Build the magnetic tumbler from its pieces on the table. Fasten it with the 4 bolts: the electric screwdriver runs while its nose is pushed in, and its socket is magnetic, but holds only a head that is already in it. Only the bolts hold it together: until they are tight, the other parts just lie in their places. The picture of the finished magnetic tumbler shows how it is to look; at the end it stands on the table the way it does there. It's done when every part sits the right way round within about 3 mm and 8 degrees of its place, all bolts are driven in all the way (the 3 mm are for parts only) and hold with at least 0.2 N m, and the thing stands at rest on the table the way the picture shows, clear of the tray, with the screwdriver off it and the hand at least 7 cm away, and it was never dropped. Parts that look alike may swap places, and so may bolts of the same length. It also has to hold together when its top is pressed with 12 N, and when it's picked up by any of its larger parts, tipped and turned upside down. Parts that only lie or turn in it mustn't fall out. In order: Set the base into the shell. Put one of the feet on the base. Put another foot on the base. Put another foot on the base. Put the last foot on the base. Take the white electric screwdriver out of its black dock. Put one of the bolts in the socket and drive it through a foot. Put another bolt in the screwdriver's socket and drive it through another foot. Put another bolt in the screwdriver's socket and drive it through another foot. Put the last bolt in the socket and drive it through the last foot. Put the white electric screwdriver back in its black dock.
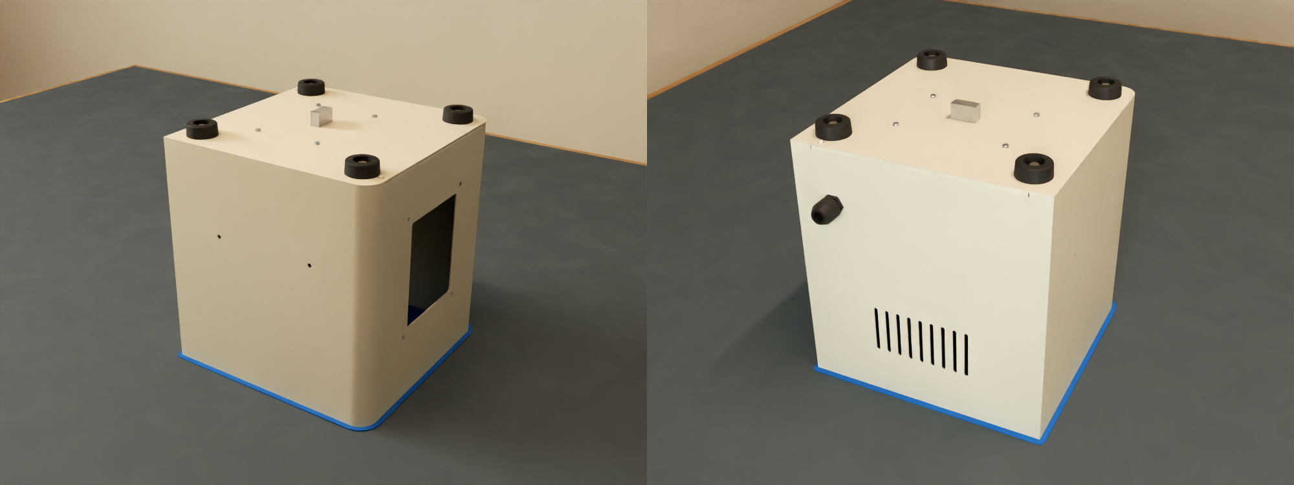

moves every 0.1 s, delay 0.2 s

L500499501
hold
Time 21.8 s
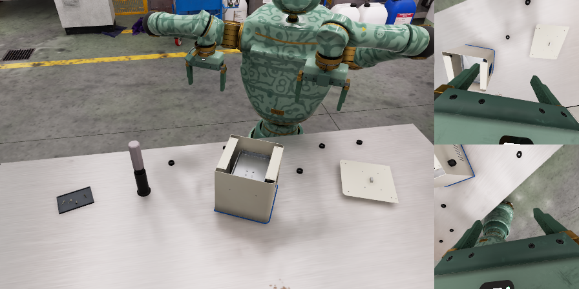C541 R491653509500600500407500537110e443617560 L573637457500600501593500464110e641597474

R500499501
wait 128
B500498502
B502491507
B504480514
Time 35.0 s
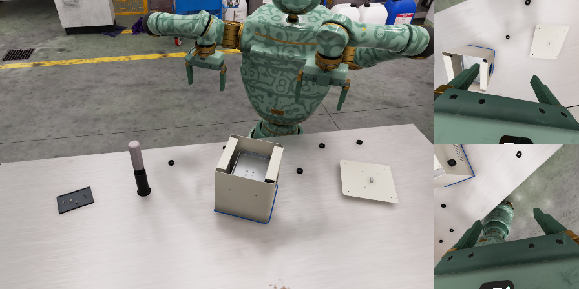C541 R491653509500600500407500537110e443617561 L573637457500600501593500464110e641597474

L498500500 B506470521
B508462527
B511453533
B513446539
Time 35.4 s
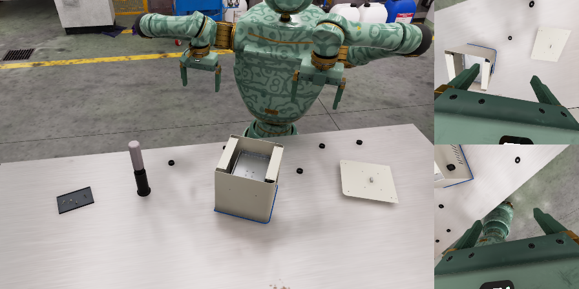C541 R484653507500600500405500532110e436617557 L569637458500600501595500469110e638597478

B514441543
B515437545
B515435547
B515434548
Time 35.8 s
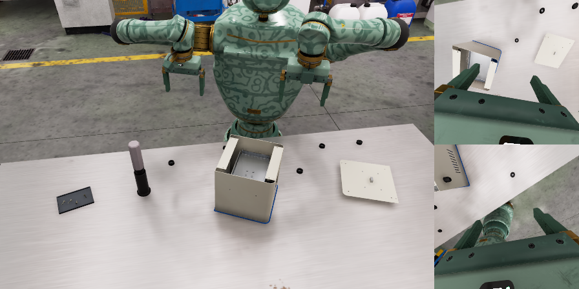C541 R470653499500600500402500521110e417617543 L560637460500600501598500480110e627597488

R500500500 B515435546
B515438544
B514443541
B512449537
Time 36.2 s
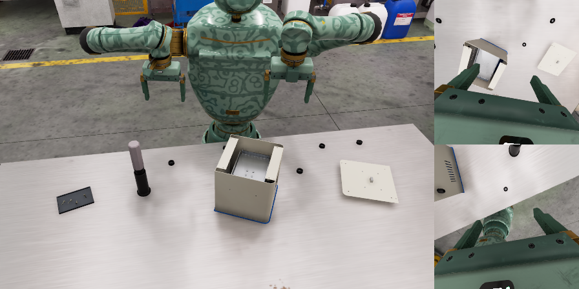C541 R455653487500600500400500507110e396617524 L549637462500600501600500494110e611597499

B509456532
B507465525
B506474518
B503484511
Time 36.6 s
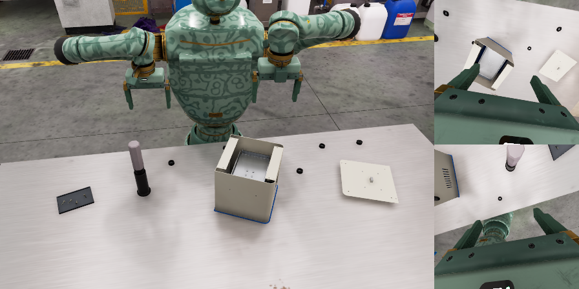C541 R444653477501600500400501496110e381617507 L541637462500600501600500505110e598597506

hold
hold
hold
hold
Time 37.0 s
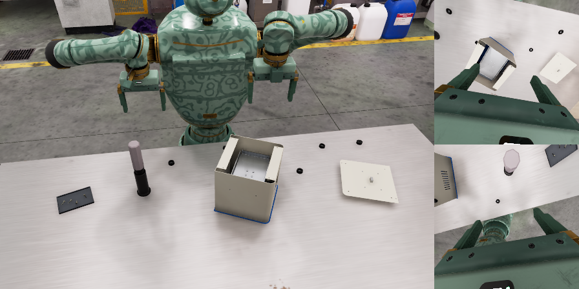C541 R442653475500600500400500493110e376617500 L539637463500600501600500508110e593597508

hold
hold
hold
hold
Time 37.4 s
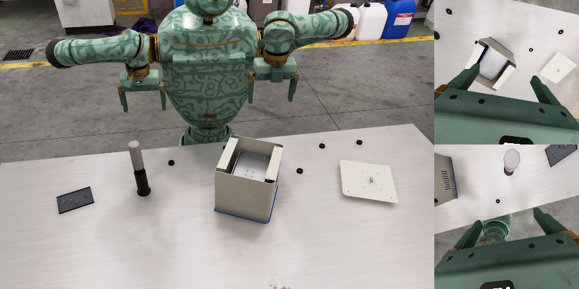C541 R442653475500600500400500493110e376617501 L539637462500600501600500508110e593597508

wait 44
L500500499499499500500
L500502497498498500500
L500504494497497500500
L500505491496496501500e500500500
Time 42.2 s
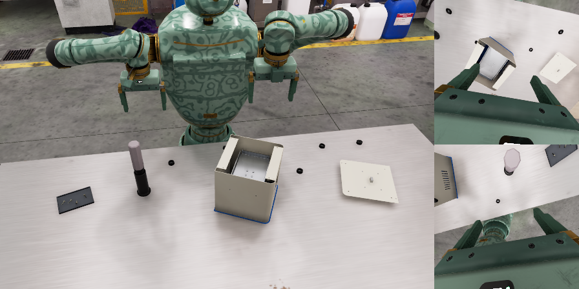C541 R442653475500600500400500493110e377617501 L539638462500600500600500508110e593597508

L500505488495494501500
L500506485493493501500e501500501
L500508482491493501500
L501509479489493501500e502501501
